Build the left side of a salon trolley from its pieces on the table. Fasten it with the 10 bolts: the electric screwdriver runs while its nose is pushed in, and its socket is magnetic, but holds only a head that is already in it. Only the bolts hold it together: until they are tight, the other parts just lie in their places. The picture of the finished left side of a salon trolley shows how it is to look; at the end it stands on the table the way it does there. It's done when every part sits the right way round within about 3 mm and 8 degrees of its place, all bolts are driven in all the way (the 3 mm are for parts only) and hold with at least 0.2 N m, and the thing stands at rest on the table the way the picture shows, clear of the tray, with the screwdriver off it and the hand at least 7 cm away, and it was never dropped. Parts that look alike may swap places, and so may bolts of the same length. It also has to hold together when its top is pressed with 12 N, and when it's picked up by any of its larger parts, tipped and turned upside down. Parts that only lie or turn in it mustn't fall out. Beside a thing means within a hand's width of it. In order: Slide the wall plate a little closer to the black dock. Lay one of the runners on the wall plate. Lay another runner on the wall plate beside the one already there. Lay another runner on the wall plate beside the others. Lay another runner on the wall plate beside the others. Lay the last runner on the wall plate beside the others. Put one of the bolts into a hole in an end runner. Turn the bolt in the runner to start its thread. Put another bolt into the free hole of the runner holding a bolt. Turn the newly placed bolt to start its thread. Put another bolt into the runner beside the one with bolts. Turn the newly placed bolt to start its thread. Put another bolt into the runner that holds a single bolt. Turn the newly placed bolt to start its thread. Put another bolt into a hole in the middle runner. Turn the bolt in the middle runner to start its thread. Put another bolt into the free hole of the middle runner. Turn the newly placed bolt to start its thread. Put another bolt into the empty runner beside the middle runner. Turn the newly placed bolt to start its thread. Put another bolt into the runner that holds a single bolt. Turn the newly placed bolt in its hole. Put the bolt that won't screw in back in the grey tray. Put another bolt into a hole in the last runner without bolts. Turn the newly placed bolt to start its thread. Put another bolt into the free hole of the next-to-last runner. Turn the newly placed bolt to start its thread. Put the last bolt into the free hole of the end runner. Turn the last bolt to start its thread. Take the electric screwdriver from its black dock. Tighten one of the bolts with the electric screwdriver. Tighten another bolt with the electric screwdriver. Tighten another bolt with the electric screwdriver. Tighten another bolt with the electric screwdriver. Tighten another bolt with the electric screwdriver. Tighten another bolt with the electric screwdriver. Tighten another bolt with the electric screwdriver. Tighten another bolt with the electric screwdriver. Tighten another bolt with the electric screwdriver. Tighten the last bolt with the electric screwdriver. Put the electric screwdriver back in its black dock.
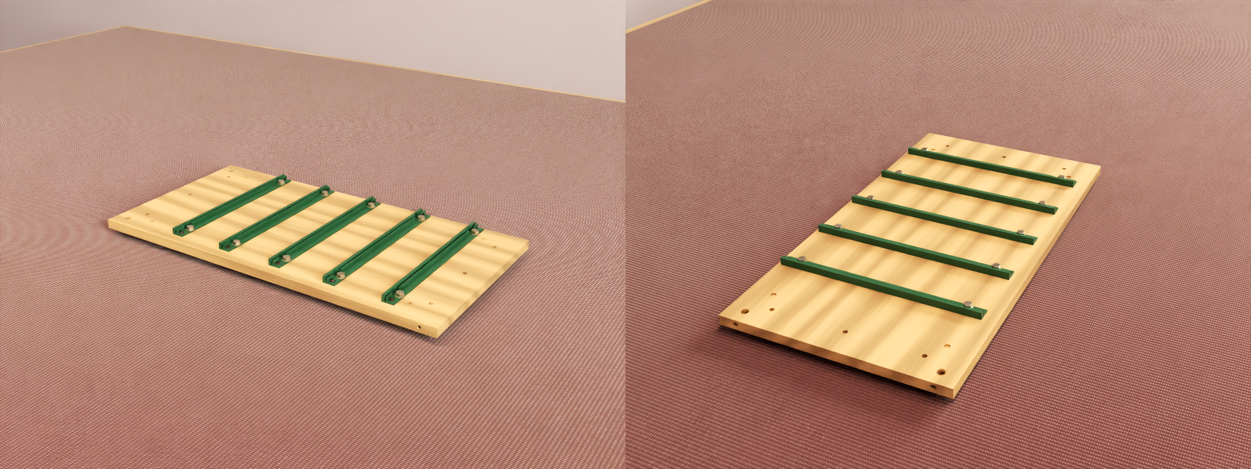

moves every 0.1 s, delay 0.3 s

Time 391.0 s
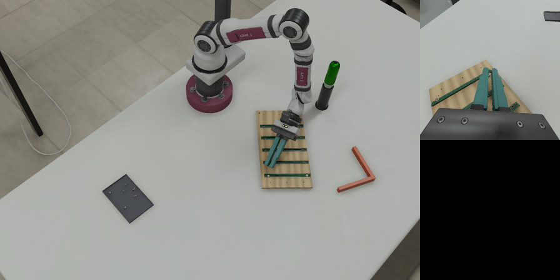C557 R552825439462550422415514551006

R540501508497479505500
R530504507498484504500
R519507505499490503500
R510507502499495502500
R504505500
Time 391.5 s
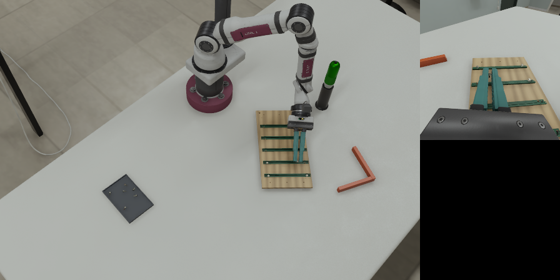C557 R578825444496542409400502505006

R501502500500499500500
hold
hold
hold
hold
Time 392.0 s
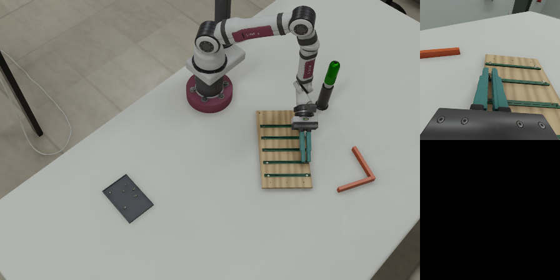C557 R581827445502541409400499498006

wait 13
R500501500499500500500
R500502501497500500500
R501502501497500500500
R501502501498500500500
R500502500
R500502500
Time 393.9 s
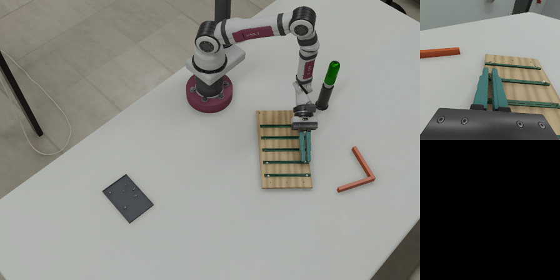C557 R581828445501539408400499498006

hold
hold
hold
hold
hold
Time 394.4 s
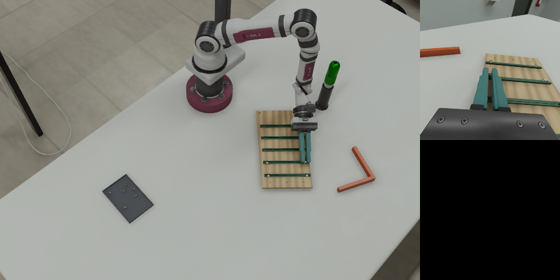C557 R581829445501538408400499498006

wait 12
R500501500
R499502499
R499502499
R500502500
hold
R501502500
hold
R500501500
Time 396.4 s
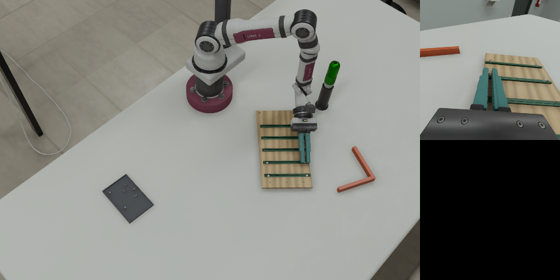C557 R581829445501538407400499498006

hold
R499501500
R499501499
hold
R500501499
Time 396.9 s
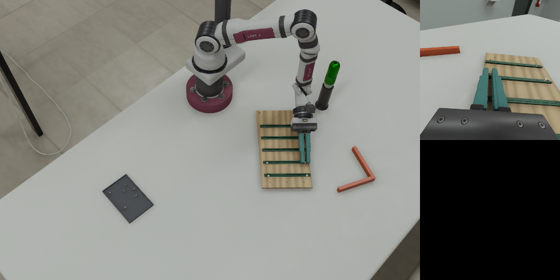C557 R581829445502538407400500498006

R501501499
hold
R500501500
hold
R500501499
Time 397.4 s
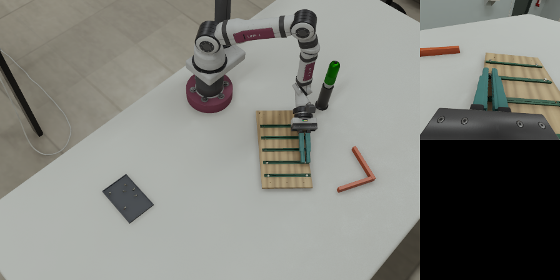C557 R581829445501538408400499499006

hold
hold
hold
hold
hold
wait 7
